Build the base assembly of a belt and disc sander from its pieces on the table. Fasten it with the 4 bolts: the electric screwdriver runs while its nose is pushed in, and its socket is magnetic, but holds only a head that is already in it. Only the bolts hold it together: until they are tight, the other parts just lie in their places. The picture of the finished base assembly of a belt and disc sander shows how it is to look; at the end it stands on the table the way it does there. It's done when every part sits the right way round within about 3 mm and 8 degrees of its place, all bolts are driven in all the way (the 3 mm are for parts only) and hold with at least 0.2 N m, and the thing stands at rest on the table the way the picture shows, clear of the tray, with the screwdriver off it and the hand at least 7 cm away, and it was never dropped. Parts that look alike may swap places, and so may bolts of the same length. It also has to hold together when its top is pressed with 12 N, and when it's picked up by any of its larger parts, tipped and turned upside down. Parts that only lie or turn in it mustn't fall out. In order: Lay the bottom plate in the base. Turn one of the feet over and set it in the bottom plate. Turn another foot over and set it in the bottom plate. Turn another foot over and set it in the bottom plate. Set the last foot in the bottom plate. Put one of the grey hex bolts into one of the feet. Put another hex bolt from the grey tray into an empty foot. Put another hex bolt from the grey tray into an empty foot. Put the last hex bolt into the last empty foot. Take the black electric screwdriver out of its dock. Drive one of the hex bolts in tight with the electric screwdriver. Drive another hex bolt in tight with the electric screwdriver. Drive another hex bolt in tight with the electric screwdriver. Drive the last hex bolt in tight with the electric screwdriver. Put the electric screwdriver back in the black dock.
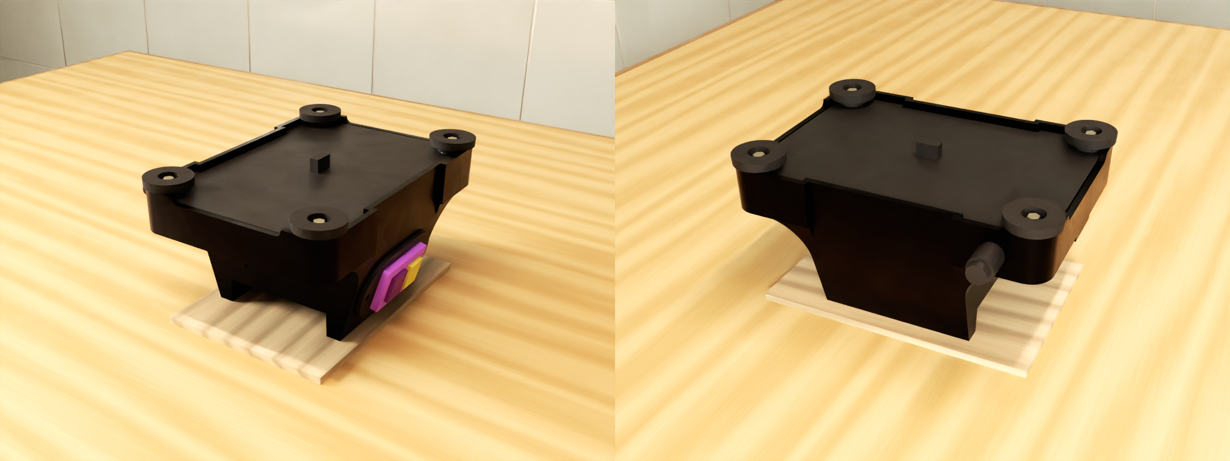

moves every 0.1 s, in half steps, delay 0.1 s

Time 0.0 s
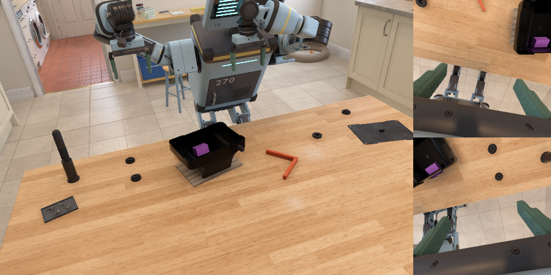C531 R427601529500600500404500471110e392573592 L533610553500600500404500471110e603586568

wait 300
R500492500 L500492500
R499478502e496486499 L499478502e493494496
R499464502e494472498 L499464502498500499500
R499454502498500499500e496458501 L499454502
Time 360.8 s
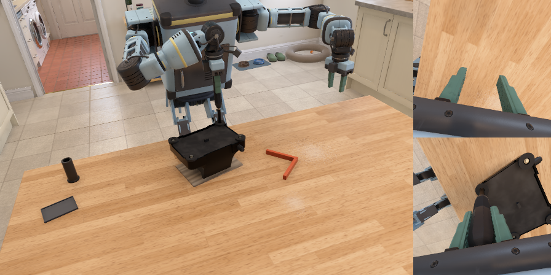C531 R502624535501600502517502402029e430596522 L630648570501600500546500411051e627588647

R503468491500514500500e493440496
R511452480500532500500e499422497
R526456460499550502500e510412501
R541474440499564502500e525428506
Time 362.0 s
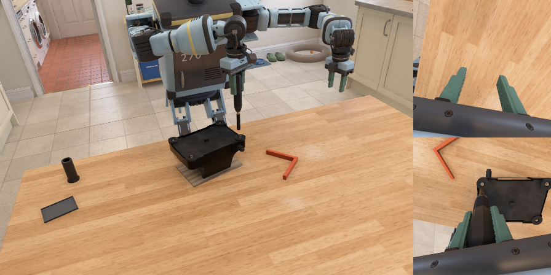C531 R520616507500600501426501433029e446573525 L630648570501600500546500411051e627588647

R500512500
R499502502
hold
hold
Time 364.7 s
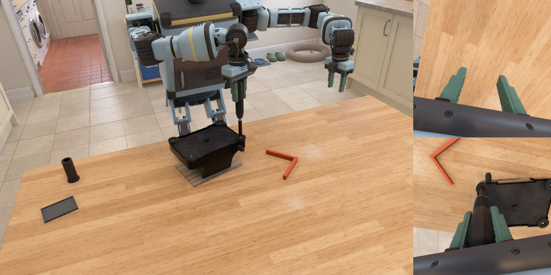C531 R520621506501600500424501436029e446577525 L630648571501600500546500411051e627588647

R501508498
hold
R500508500500500500500
hold
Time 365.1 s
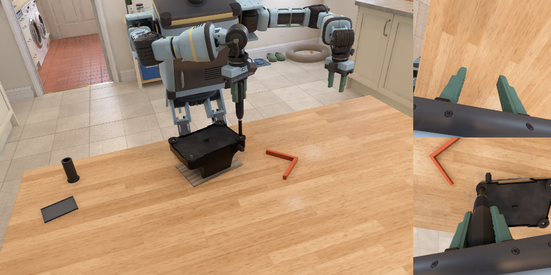C531 R521622506501600500423501436029e446577525 L630648571501600500546500411051e627588647

hold
hold
R501510498
hold
R498508499
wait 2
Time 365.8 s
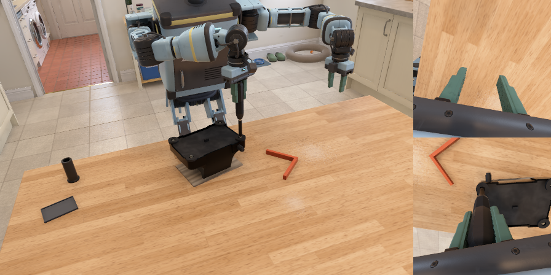C531 R520622506501600501424501436029e446577525 L630648571501600500546500411051e627588647

hold
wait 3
R501500498
R500490500
R500480500
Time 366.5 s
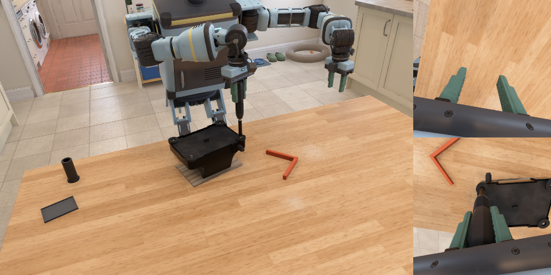C531 R520621506501600501424501436029e446577525 L630648570501600500546500411051e627588647

R500472500
R502472501
R502480501
R502488501
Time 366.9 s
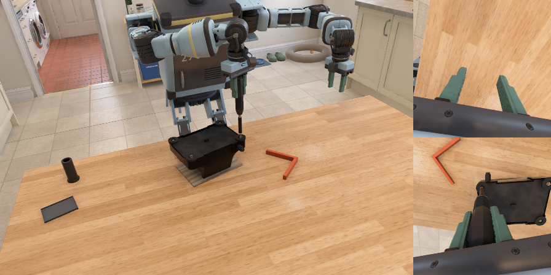C531 R520617506500600501423501436029e447575525 L630648570501600500546500411051e627588647

R500494500
hold
hold
hold
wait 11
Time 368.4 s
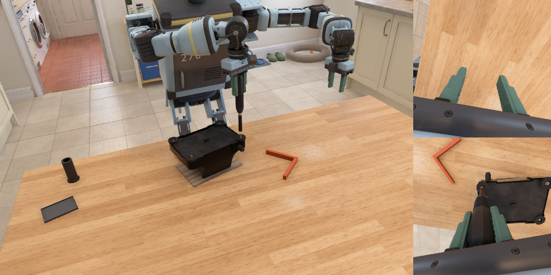C531 R521615506501600501424501436029e447574526 L630648570501600500546500411051e627588647

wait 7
R500506500
R500512500
R499514502
R499512502
hold
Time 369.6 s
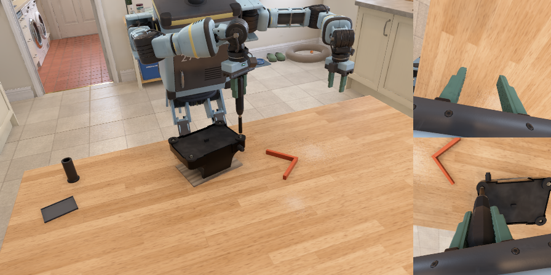C531 R521618506501600501424501436029e447575525 L630648570501600500546500411051e627588647

R500502500
hold
hold
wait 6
R500502500
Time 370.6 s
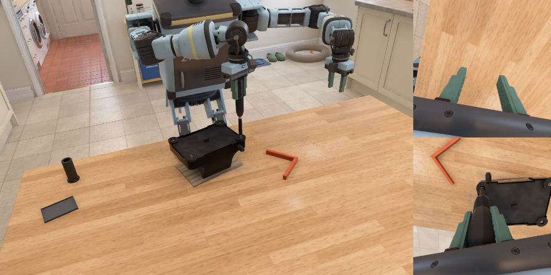C531 R521619506501600501424501436029e447576525 L630648570501600500546500411051e627588647

R500506500
R499510502
R499510502
R500510500
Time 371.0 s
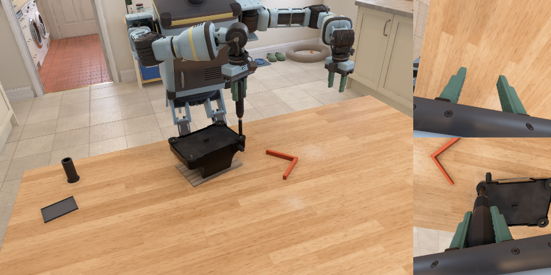C531 R521621506501600501424501436029e447577525 L630648570501600500546500411051e627588647

R500510500
R501512498
R501508498
hold
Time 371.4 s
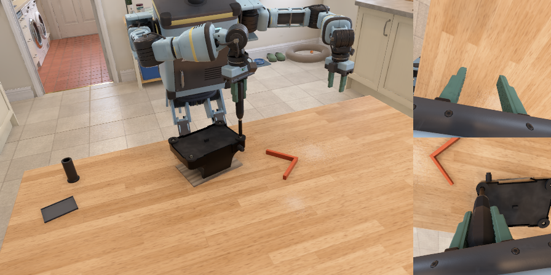C531 R521621506501600501424501436029e447577525 L630648571501600500546500411051e627588647

R500508500
hold
hold
R501510498
hold
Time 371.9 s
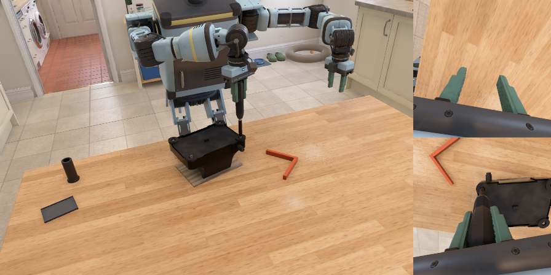C531 R521621506501600500424501436029e447578525 L630648571501600500546500411051e627588647

hold
hold
R499508497
hold
R497510497
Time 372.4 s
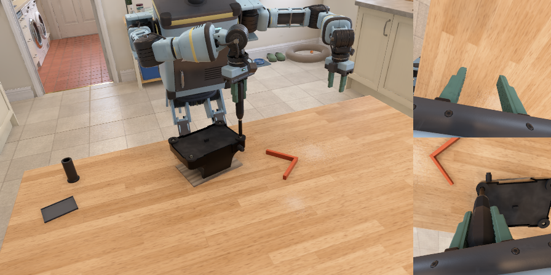C531 R521622506501600501424501436029e447578525 L630648571501600500546500411051e627588647

R499510497
hold
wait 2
R499502497
R498494499
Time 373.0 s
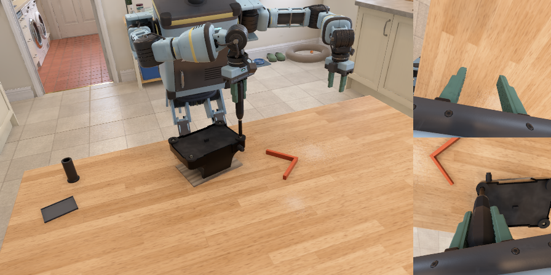C531 R520622506501600501424501436029e446578525 L630648571501600500546500411051e627588647

R498484499
R498474499
R500468500
R500476500
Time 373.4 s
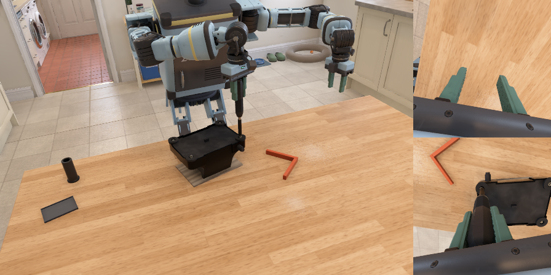C531 R520619506500600501424501436029e446576525 L630648570501600500546500411051e627588647

R500486500
hold
hold
hold
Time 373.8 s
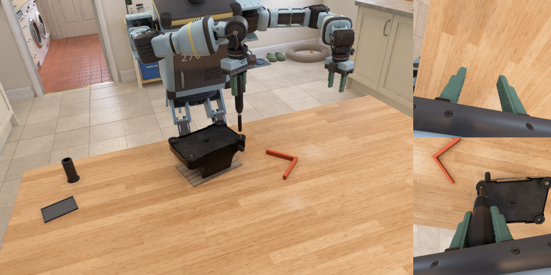C531 R520615506501600501424501436029e447575525 L630648570501600500546500411051e627588647

hold
hold
hold
hold
hold
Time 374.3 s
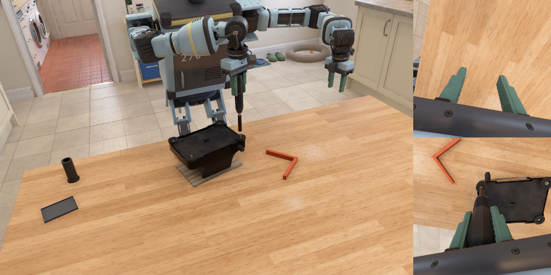C531 R520615506501600501424501436029e447575525 L630648570501600500546500411051e627588647

hold
hold
hold
hold
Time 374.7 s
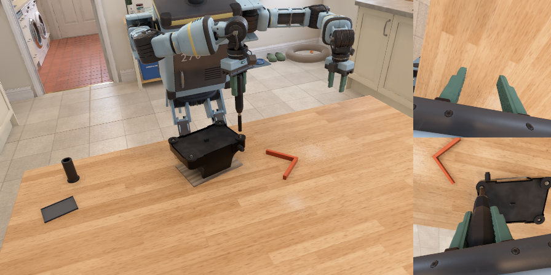C531 R520615506501600501424501436029e447575525 L630648570501600500546500411051e627588647

hold
hold
hold
hold
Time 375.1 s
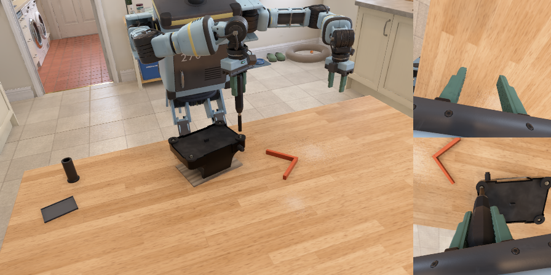C531 R520615506501600501424501436029e447575525 L630648570501600500546500411051e627588647

hold
hold
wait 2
R500500500
R502506501
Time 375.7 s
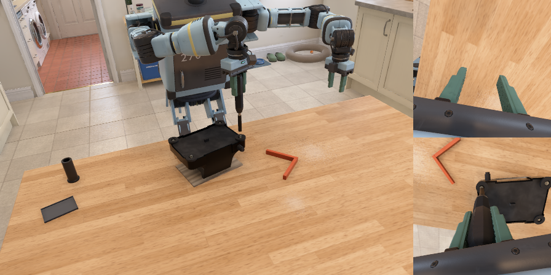C531 R520615506501600501424501436029e447575525 L630648570501600500546500411051e627588647

R501512503
R501514504
R501512503
hold
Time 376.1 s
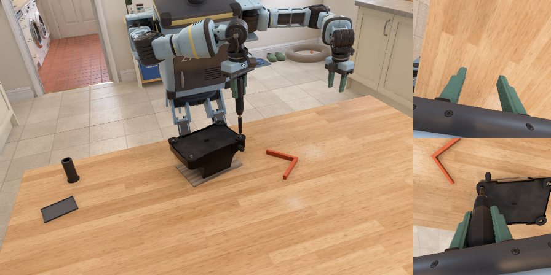C531 R520618506500600500424501436029e447576525 L630648570501600500546500411051e627588647

hold
hold
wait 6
R500500500
R498504499
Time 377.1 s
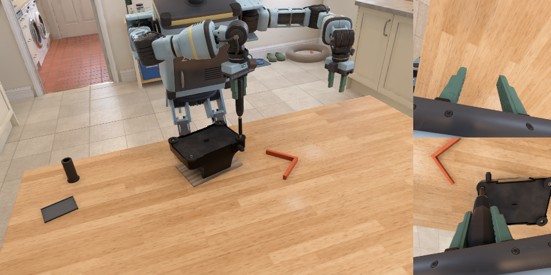C531 R521619506501600501424501436029e447576525 L630648570501600500546500411051e627588647

R498508499
R498510499
R500510500
R500510500
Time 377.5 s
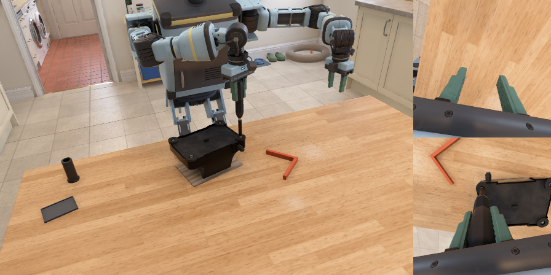C531 R520621506501600501424501436029e446578525 L630648570501600500546500411051e627588647

R500510500
R500512500
hold
hold
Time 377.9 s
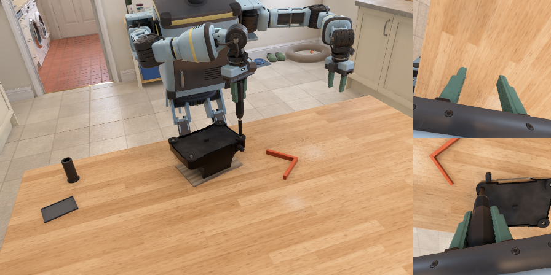C531 R520621506501600500424501436029e446578525 L630648571501600500546500411051e627588647

hold
R500508500
R500510500
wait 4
R499510497
hold
hold
R499508497
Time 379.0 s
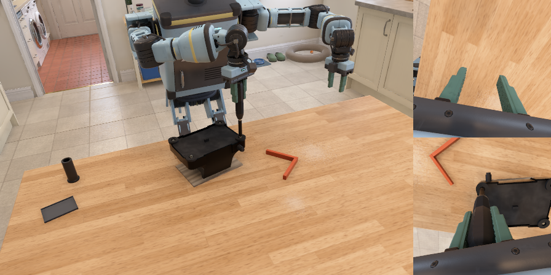C531 R520622506501600501424501436029e446578525 L630648571501600500546500411051e627588647

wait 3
R499500497
R499488497
R501480498
R502470501
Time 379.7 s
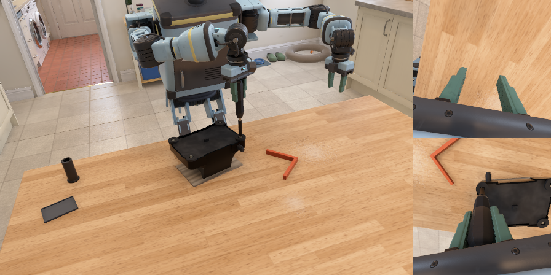C531 R520621506501600501424501436029e446578525 L630648570501600500546500411051e627588647

R501470503
R499480502
R499490502
hold
